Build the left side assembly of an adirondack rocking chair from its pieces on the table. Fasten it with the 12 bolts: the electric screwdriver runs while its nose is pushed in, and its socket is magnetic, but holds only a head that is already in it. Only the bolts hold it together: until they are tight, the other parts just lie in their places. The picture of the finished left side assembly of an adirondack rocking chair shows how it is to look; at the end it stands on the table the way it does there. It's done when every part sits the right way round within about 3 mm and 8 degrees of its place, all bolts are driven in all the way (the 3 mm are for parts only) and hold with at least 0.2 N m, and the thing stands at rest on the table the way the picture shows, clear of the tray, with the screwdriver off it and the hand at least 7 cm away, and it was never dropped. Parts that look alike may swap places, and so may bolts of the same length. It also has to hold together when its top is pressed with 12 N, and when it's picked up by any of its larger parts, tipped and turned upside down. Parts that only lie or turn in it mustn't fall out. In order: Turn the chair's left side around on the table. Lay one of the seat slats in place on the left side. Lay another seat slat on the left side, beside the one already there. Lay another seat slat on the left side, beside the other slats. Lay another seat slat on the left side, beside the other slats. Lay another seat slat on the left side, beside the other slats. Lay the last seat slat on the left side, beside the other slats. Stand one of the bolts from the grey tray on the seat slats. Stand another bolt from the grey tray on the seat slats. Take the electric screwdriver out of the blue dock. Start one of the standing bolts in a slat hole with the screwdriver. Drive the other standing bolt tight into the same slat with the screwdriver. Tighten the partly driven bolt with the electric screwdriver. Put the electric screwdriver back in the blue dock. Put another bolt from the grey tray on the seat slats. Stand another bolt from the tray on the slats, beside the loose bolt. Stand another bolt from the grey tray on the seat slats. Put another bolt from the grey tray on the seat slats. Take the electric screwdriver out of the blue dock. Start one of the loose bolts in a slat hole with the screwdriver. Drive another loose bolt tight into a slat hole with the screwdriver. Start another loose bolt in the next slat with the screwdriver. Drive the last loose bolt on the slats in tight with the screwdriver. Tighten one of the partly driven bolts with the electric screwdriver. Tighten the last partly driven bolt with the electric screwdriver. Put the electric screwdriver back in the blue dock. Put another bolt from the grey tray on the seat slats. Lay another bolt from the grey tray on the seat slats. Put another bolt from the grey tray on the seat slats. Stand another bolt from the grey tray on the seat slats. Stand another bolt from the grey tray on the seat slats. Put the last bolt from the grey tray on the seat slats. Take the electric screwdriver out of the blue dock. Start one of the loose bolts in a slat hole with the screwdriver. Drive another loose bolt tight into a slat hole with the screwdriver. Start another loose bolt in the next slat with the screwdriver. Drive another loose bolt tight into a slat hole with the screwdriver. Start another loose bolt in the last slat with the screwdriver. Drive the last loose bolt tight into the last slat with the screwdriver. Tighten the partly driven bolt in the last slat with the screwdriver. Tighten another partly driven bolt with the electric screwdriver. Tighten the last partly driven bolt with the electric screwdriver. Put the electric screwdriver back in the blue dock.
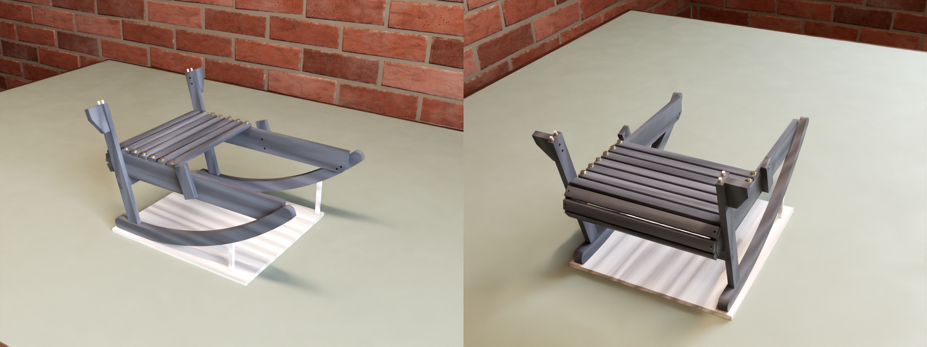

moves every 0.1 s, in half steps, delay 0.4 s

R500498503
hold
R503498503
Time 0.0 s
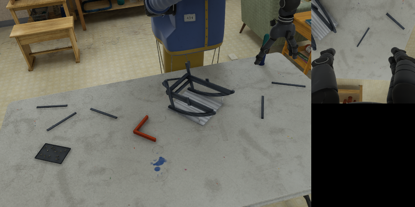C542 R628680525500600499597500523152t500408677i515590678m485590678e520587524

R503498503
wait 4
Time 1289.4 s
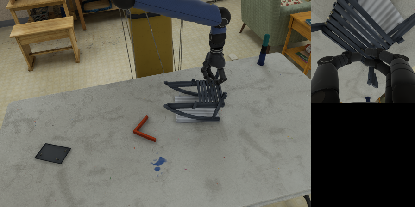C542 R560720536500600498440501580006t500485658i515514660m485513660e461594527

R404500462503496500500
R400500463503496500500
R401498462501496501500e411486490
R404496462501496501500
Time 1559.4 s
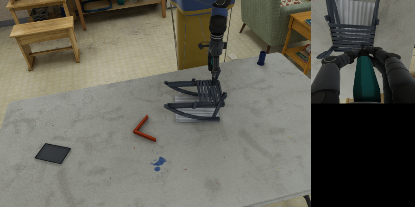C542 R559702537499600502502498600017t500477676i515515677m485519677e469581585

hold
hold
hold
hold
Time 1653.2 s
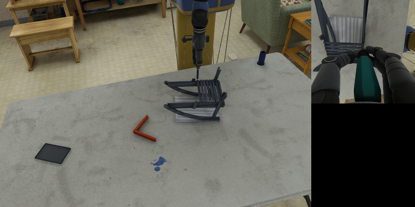C542 R540698549500600502502498600017t500477676i515516677m485519677e450576595

hold
hold
hold
hold
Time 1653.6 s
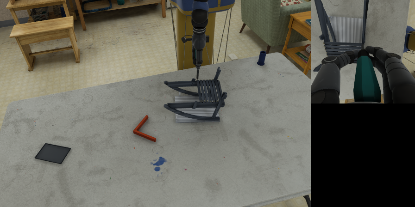C542 R540698549500600502502498600017t500477676i515516677m485519677e450576595

hold
hold
hold
hold
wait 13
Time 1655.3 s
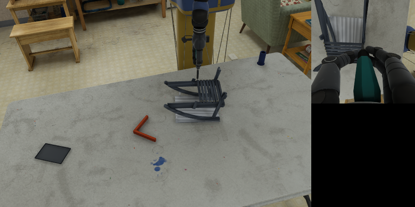C542 R540698549500600502502498600017t500477676i515516677m485519677e450576595

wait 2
R503496503
R503494503
R503496503
R503498503
R503498503
hold
R503498503
hold
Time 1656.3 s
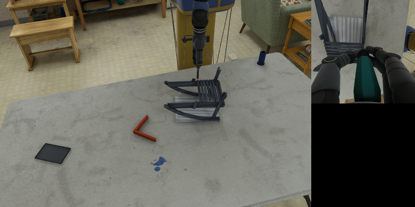C542 R541698549500600502502498600017t500477676i515516677m485519677e450576595

R500498503
R499498504
R499498504
R499498501
R500498500
R503498500
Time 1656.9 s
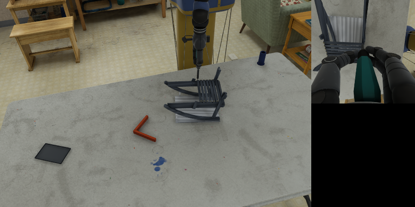C542 R541698549500600502502498600017t500477676i515516677m485519677e450576595

hold
hold
R503498503
R504498504
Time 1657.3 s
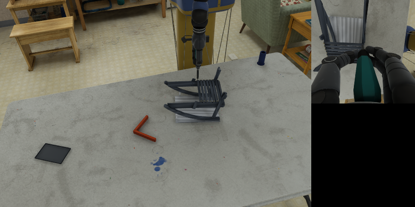C542 R540698549500600502502498600017t500477676i515516677m485519677e450576595

hold
R502498504
R500498506
R499498504
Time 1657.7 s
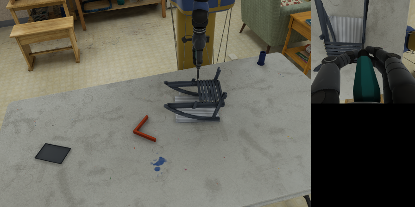C542 R540698549500600502502498600017t500477676i515516677m485519677e450576595

Ri500483492
R501498501
R503498500
hold
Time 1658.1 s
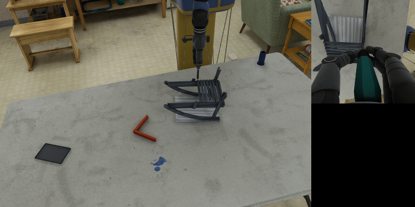C542 R541698550500600502502498600017t500477676i515516677m485519677e450576595

hold
hold
Ri500483493
hold
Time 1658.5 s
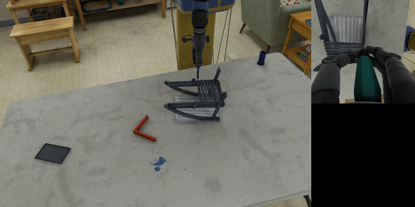C542 R540698549500600502502498600017t500477676i515516677m485519677e450576595

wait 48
R502496504
R503492503
R503488503
R503482503
R503480503
R503480503
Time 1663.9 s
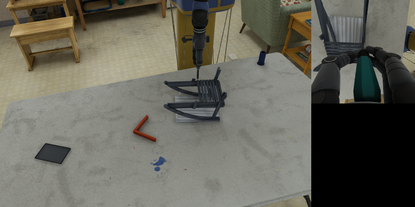C542 R540698549500600502502498600017t500477676i515516677m485519677e450576595

R504482501
R504484501
R503486503
hold
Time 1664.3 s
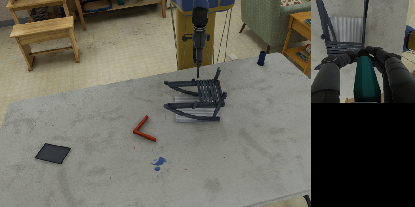C542 R541696549500600502502498600017t500477676i515516677m485519677e450575595

hold
hold
hold
hold
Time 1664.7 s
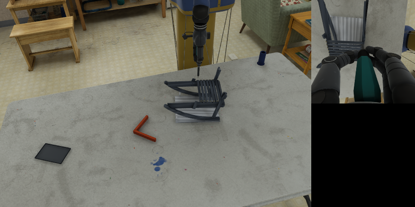C542 R541693549500600502502498600017t500477676i515516677m485519677e450574596

R503494503
hold
hold
hold
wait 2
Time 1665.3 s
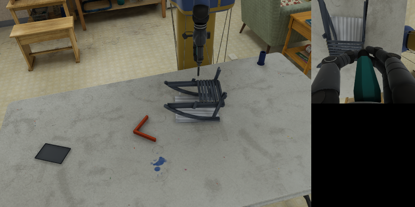C542 R541693549500600502502498600017t500477676i515516677m485519677e450574596

hold
hold
hold
hold
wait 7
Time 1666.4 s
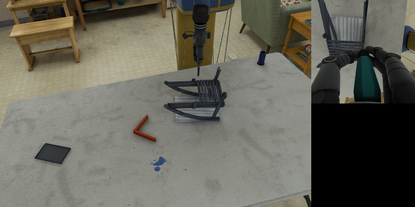C542 R541693549500600502502498600017t500477676i515516677m485519677e450574596

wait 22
R502500504
R502504504
R500510503e500506497
R500514503
R500512503
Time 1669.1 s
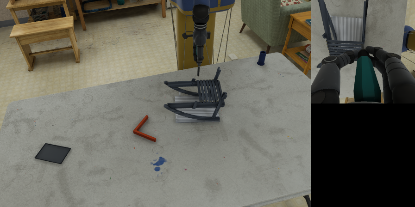C542 R541693549500600502502498600017t500477676i515516677m485519677e450574596

R502508504
R502504504
hold
R501498501
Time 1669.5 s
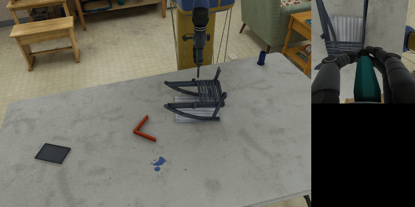C542 R541696549500600502502498600017t500477676i515516677m485519677e450575595

hold
hold
hold
R502494504
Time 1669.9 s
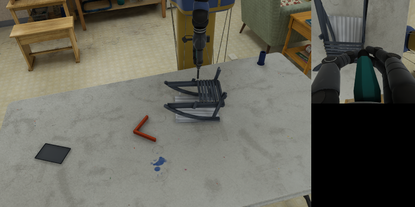C542 R541698550500600502502498600017t500477676i515516677m485519677e450576595

hold
hold
hold
hold
hold
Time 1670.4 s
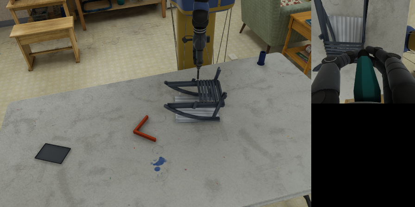C542 R541699550500600502502498600017t500477676i515516677m485519677e450576595

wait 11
R501496501
hold
R503498503
hold
R503496503
R504496501
R504500501
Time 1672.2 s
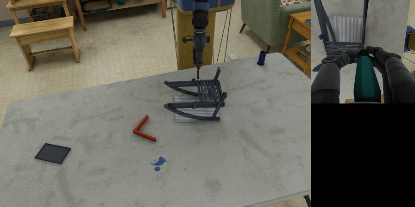C542 R541699549500600502502498600017t500477676i515516677m485519677e450576595

hold
R500498503
R502496504
hold
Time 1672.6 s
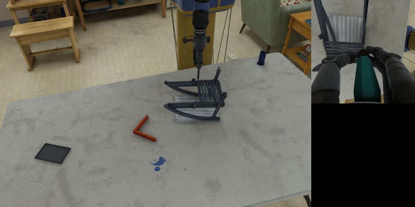C542 R541699549500600502502498600017t500477676i515516677m485519677e451577594

R502498504
hold
hold
R499496501
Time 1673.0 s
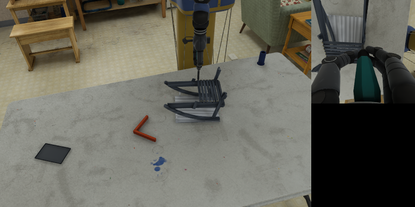C542 R541700549500600502502498600017t500477676i515516677m485519677e451577594

hold
R501496501
hold
hold
R503496503
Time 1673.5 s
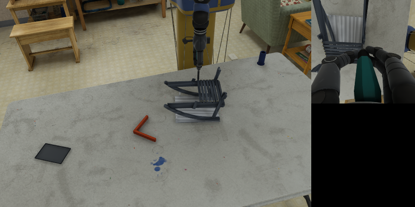C542 R541700550500600502502498600017t500477676i515516677m485519677e451577594

R504496504
hold
R502496504
hold
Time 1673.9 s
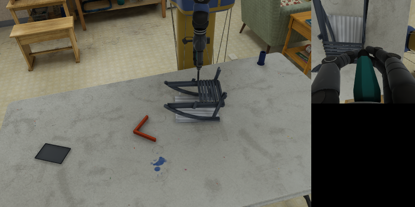C542 R541700549500600502502498600017t500477676i515516677m485519677e451577594

hold
hold
hold
hold
hold
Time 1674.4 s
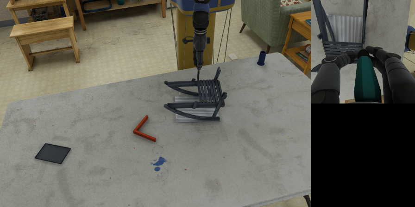C542 R541700550500600502502498600017t500477676i515516677m485519677e451577594

hold
hold
hold
hold
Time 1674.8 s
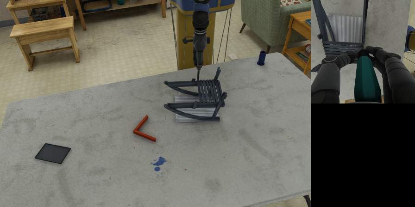C542 R541700550500600502502498600017t500477676i515516677m485519677e451577594

hold
hold
hold
hold
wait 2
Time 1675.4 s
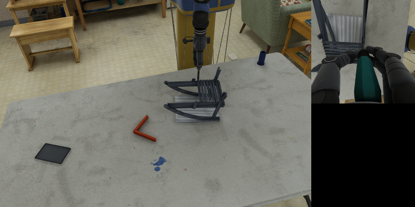C542 R541700550500600502502498600017t500477676i515516677m485519677e451577594

hold
hold
hold
hold
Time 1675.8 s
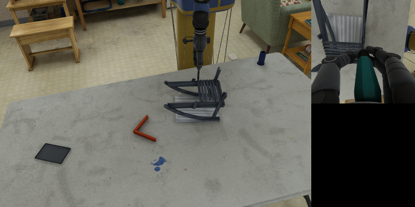C542 R541700550500600502502498600017t500477676i515516677m485519677e451577594

hold
hold
hold
R501498501
R499500501
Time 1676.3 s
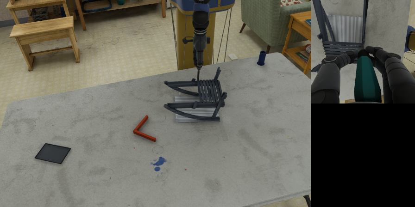C542 R541700550500600502502498600017t500477676i515516677m485519677e451577594

R499502501500500497500
R499504501
hold
R503502503
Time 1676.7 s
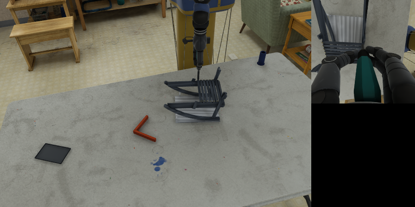C542 R541700550500600502502498600017t500477676i515516677m485519677e451577594

R503502503
hold
hold
R500504503
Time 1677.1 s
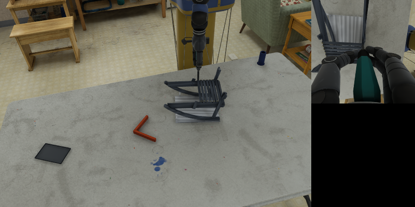C542 R541701549502600502502498600017t500477676i515516677m485519677e449578594

hold
hold
hold
hold
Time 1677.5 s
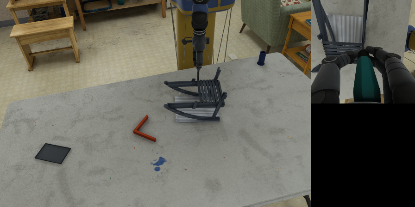C542 R541701549502600502502498600017t500477676i515516677m485519677e449578594

R503504503
hold
hold
hold
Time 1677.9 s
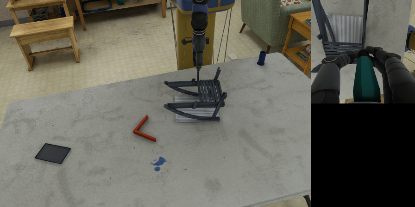C542 R541701549502600502502498600017t500477676i515516677m485519677e449578594

hold
hold
hold
R502504504
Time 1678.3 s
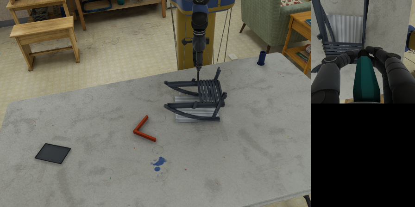C542 R541701549502600502502498600017t500477676i515516677m485519677e449579594

hold
hold
hold
hold
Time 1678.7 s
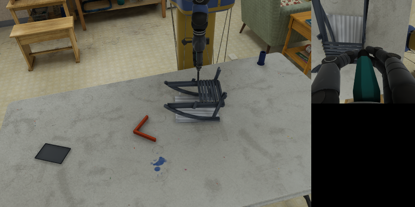C542 R541701549502600502502498600017t500477676i515516677m485519677e450579594

R503504503
hold
hold
hold
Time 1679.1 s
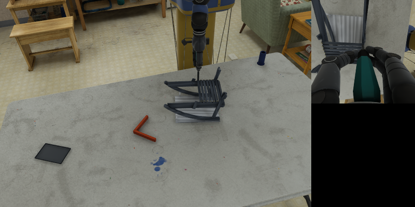C542 R541701549502600502502498600017t500477676i515516677m485519677e449579594

R500504503
hold
hold
hold
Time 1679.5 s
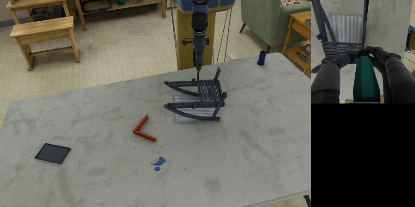C542 R541702549502600502502498600017t500477676i515516677m485519677e450579594

R502504504
hold
R503504503
hold
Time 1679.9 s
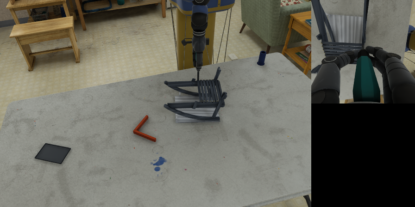C542 R541702549502600502502498600017t500477676i515516677m485519677e449579594

R502504504
hold
hold
R503502503
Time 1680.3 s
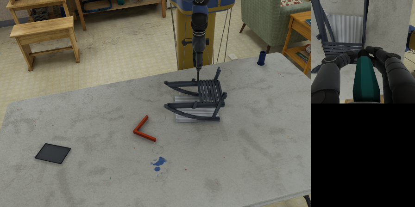C542 R541702549502600502502498600017t500477676i515516677m485519677e449579594

hold
Ri500484494
Ri500484493
hold
